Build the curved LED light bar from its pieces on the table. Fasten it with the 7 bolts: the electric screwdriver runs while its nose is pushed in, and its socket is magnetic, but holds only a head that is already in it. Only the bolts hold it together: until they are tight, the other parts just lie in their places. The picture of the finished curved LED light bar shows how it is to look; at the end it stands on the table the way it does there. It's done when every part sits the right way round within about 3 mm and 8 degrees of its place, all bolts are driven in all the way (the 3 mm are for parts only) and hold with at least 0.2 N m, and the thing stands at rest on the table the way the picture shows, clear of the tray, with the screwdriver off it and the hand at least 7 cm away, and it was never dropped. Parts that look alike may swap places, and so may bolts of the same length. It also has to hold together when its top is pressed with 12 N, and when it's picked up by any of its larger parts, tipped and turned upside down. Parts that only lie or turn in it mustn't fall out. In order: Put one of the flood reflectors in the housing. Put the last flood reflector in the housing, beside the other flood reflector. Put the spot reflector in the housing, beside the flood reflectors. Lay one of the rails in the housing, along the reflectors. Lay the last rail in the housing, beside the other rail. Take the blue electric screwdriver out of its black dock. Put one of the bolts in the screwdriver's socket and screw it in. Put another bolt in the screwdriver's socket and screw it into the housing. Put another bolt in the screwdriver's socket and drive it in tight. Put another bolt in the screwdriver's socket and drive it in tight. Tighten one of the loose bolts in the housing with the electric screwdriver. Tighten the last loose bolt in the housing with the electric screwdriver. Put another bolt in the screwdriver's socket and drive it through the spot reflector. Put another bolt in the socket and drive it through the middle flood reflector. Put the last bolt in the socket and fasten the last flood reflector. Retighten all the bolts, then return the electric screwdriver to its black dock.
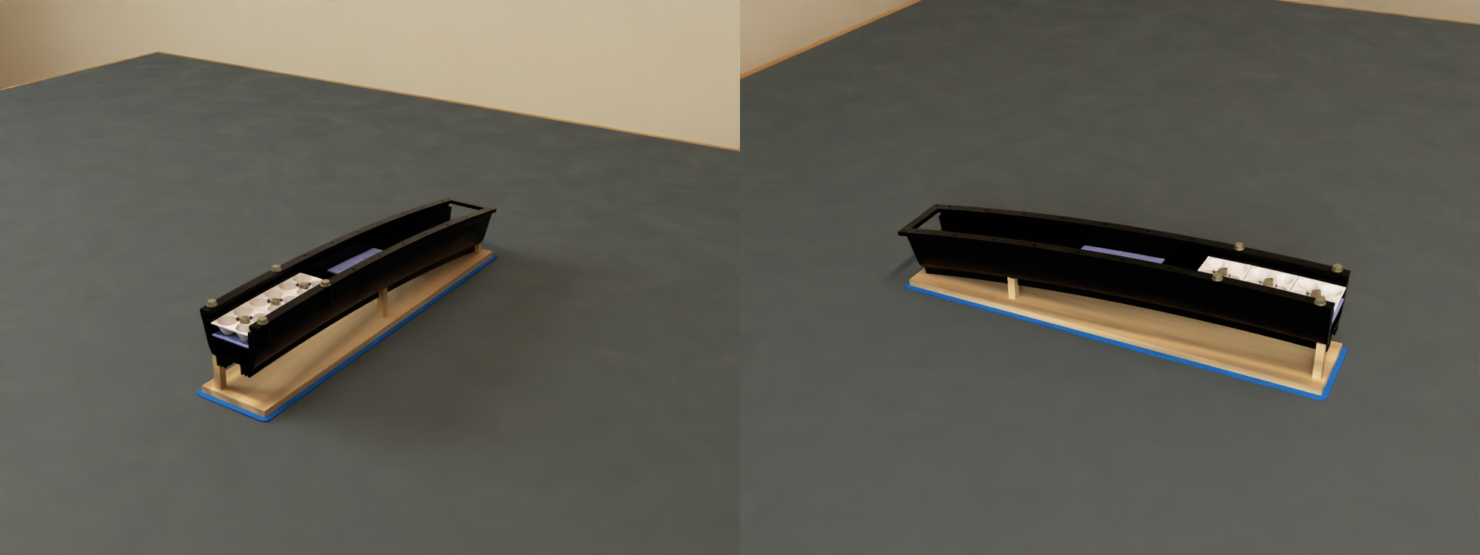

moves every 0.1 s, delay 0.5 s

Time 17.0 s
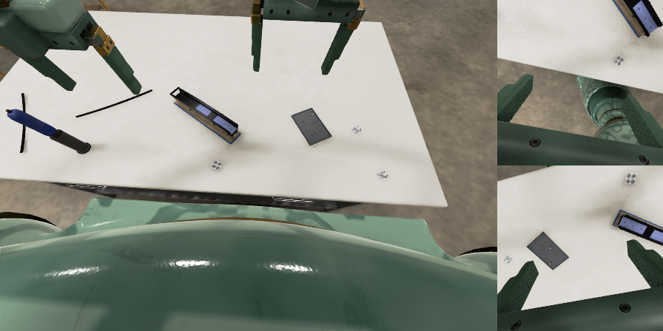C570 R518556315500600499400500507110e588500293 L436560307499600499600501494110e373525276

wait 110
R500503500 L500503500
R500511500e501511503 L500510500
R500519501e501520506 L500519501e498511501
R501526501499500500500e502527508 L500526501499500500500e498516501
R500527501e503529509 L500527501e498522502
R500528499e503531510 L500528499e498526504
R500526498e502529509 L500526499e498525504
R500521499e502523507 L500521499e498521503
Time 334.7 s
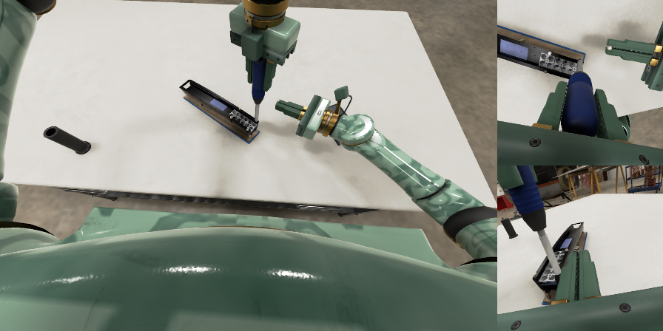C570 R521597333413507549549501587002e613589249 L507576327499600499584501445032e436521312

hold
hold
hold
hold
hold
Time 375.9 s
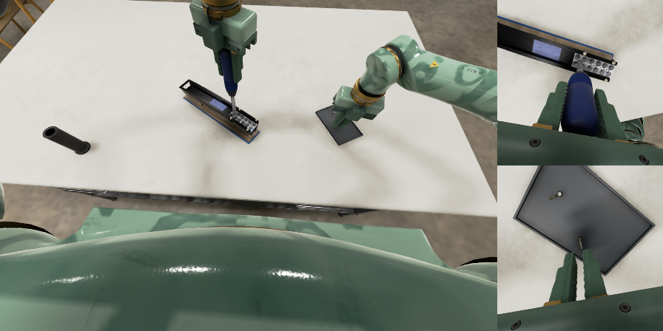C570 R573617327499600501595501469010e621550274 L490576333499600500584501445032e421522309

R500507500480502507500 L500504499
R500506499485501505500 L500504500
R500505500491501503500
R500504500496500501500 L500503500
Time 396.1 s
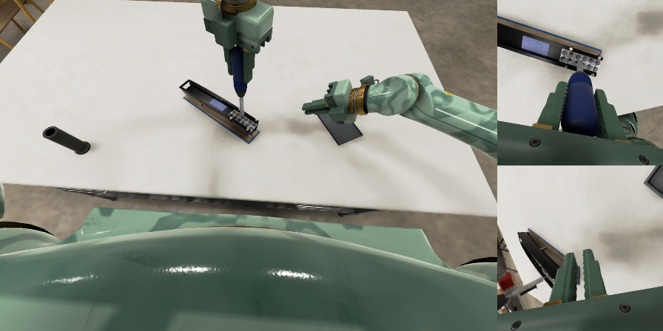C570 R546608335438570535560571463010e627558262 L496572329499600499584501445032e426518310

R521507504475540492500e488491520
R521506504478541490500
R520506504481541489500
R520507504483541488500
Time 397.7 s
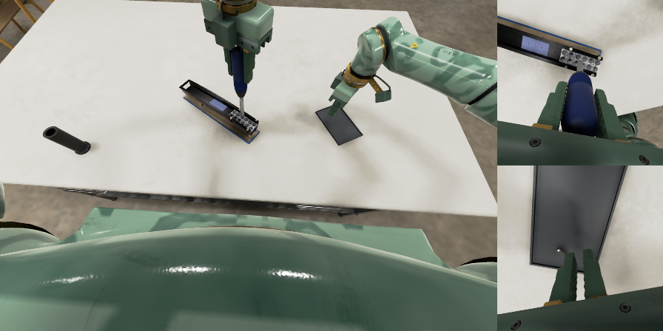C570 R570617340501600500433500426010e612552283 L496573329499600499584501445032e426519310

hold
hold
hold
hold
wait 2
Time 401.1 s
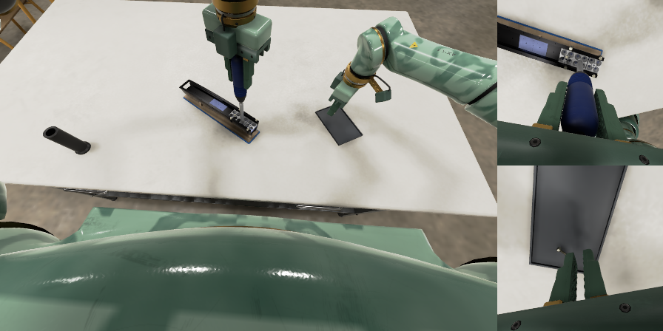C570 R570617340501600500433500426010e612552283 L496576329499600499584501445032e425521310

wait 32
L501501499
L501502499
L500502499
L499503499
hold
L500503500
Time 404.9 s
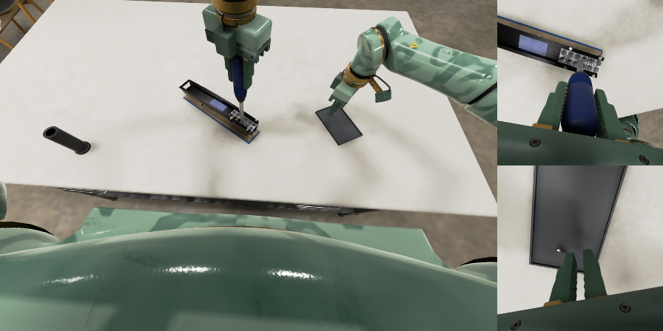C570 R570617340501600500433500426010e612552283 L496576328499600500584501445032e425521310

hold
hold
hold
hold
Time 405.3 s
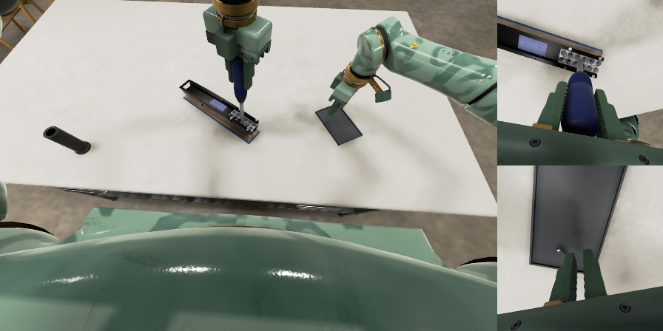C570 R570617340501600500433500426010e612552283 L496577328499600500584501445032e425521310

hold
hold
hold
hold
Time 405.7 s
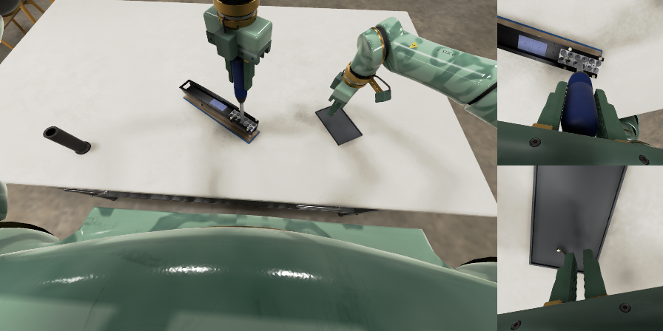C570 R570617340501600500433500426010e612552283 L496577329499600500584501445032e425521310

L499502499
hold
hold
L500502500
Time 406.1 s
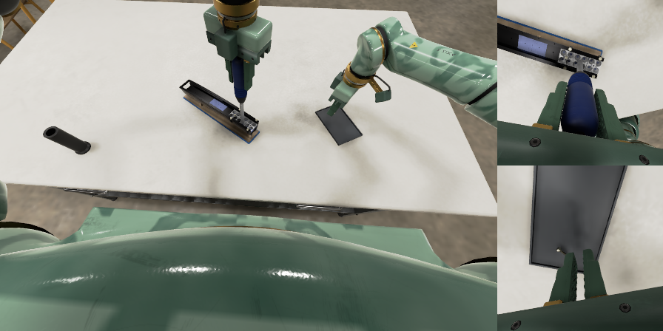C570 R570617340501600500433500426010e612552283 L496577329499600500584501445032e425521310

hold
hold
hold
hold
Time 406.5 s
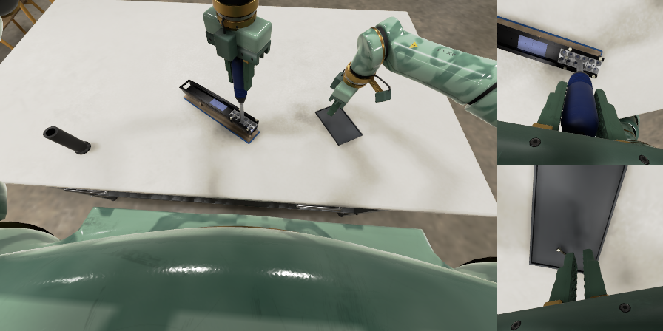C570 R570617340501600500433500426010e612552283 L496577328499600500584501445032e425521310

hold
L499503500
hold
hold
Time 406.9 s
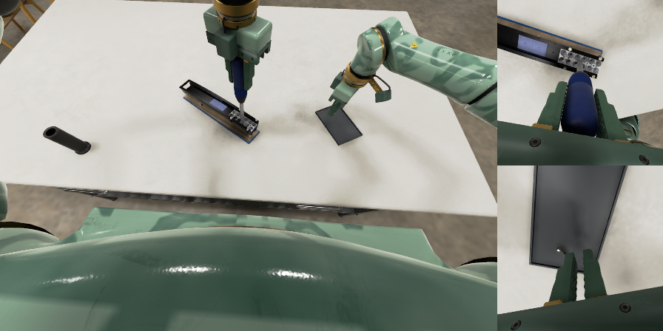C570 R570617340501600500433500426010e612552283 L496577329499600500584501445032e425521310

L500502500
hold
hold
L500503500
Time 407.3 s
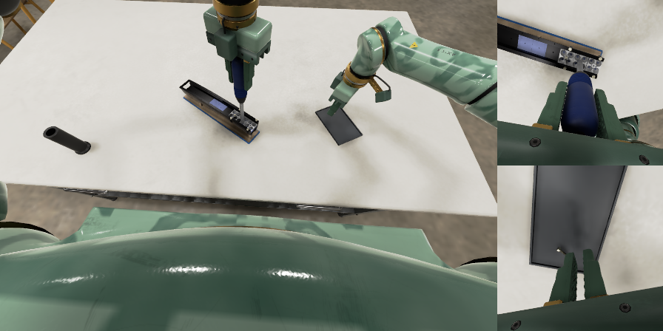C570 R570617340501600500433500426010e612552283 L496577329499600499584500445032e425521310

hold
hold
hold
hold
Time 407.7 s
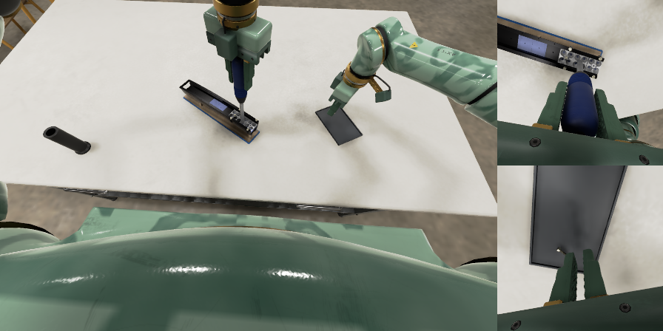C570 R570617340501600500433500426010e612552283 L496577329499600499584501445032e425521310

hold
hold
L499503499
hold
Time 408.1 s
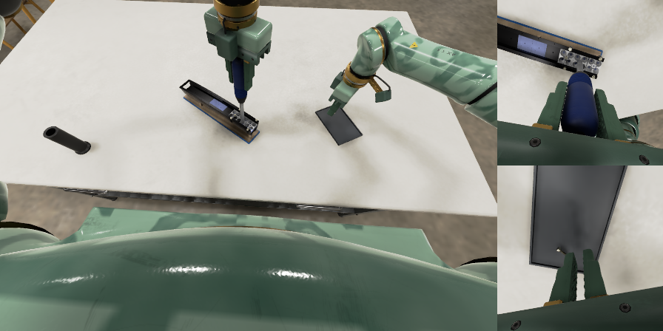C570 R570617340501600500433500426010e612552283 L496577329499600499584501445032e425521310

hold
hold
hold
hold
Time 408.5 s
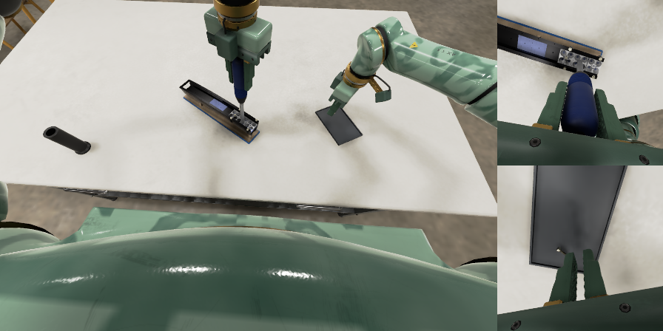C570 R570617340501600500433500426010e612552283 L496577329499600499584501445032e425522310

hold
hold
L499503499
hold
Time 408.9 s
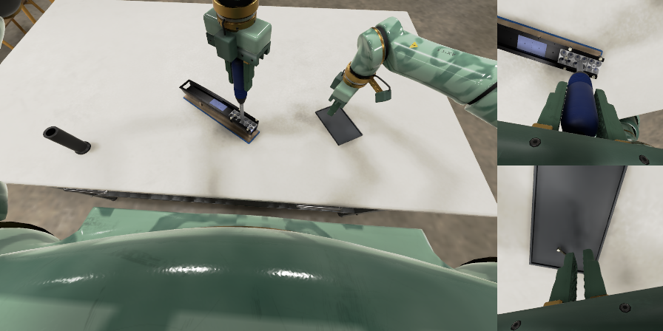C570 R570617340501600500433500426010e612552283 L496577329499600500584501445032e425522310

hold
L499503500
hold
hold
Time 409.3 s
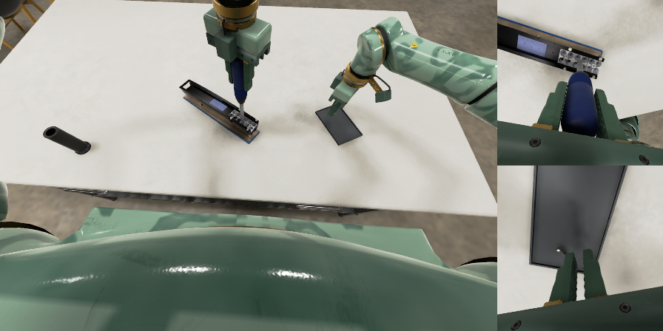C570 R570617340501600500433500426010e612552283 L496578328499600500584501445032e425522310

L500503500
hold
hold
L500503499
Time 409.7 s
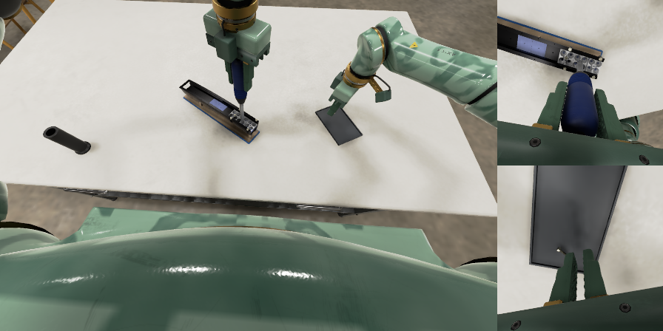C570 R570617340501600500433500426010e612552283 L496578329499600500584500445032e425522310

hold
hold
L500503500
hold
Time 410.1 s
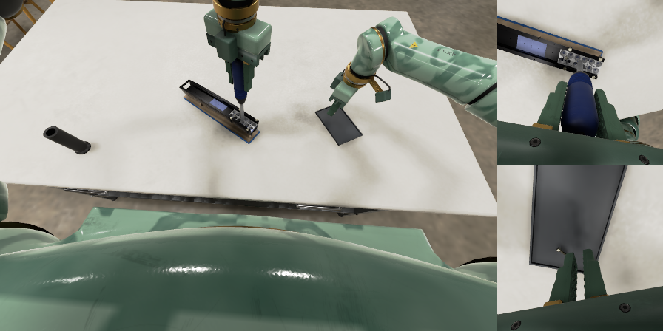C570 R570617340501600500433500426010e612552283 L496578329499600499584501445032e425522310

hold
hold
hold
hold
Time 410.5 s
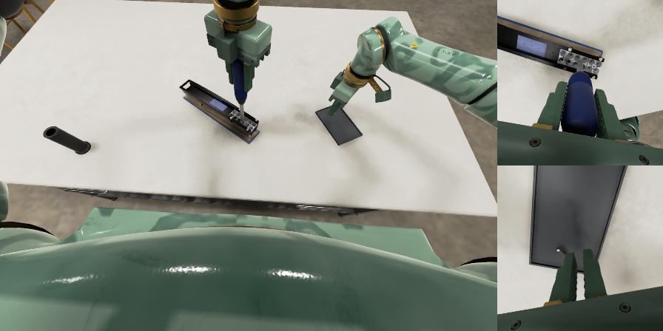C570 R570617340501600500433500426010e612552283 L496578329499600500584501445032e425522310

hold
hold
hold
hold
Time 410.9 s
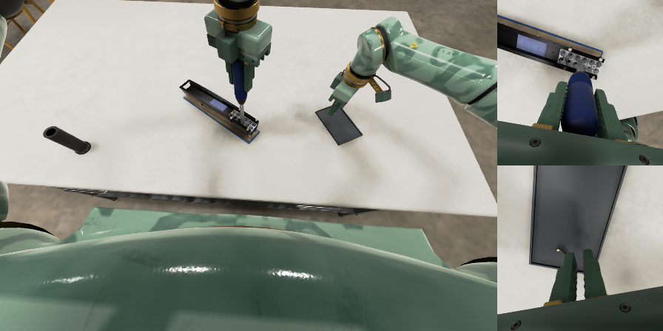C570 R570617340501600500433500426010e612552283 L496578329499600499584501445032e425522310

hold
hold
hold
hold
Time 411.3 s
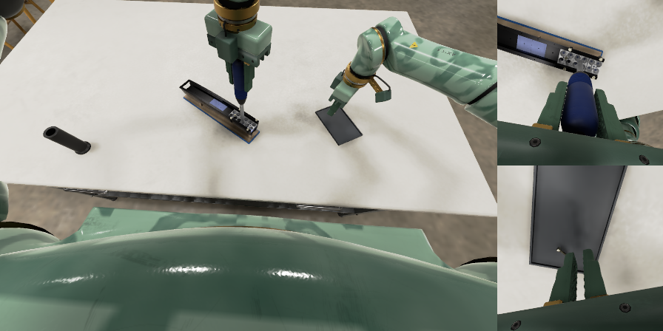C570 R570617340501600500433500426010e612552283 L496578329499600499584501445032e425522310

hold
hold
hold
hold
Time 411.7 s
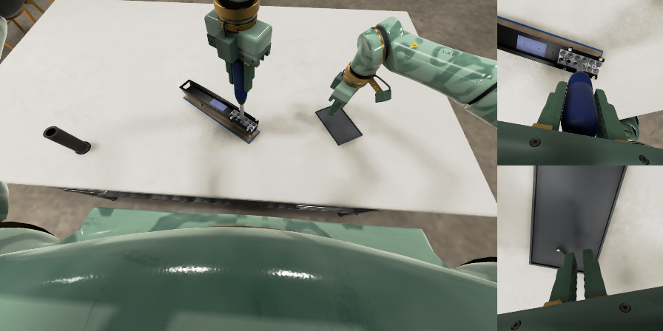C570 R570617340501600500433500426010e612552283 L496578329499600499584501445032e425522310

hold
hold
hold
hold
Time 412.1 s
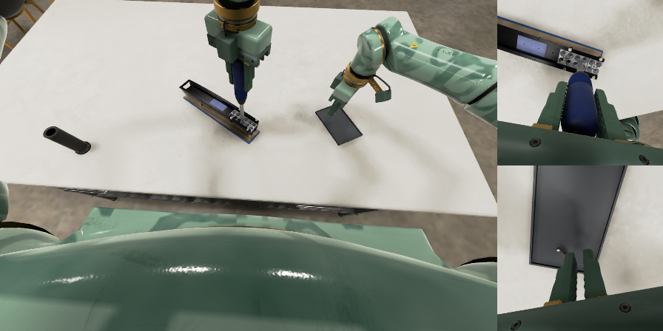C570 R570617340501600500433500426010e612552283 L496578329499600499584501445032e425522310

hold
hold
hold
hold
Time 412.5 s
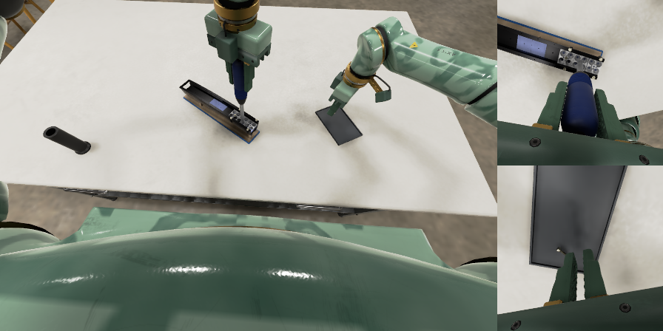C570 R570617340501600500433500426010e612552283 L496578329499600499584501445032e425522310

hold
hold
hold
hold
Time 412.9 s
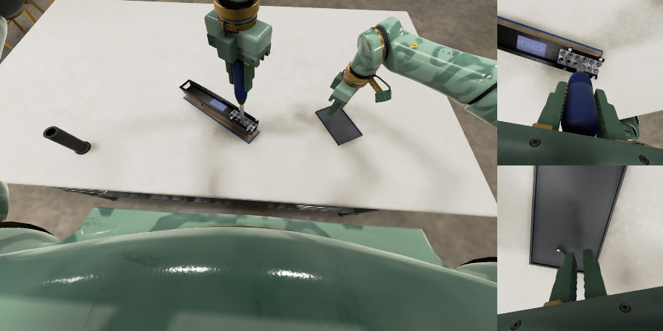C570 R570617340501600500433500426010e612552283 L496578329499600499584501445032e425522310

hold
hold
hold
hold
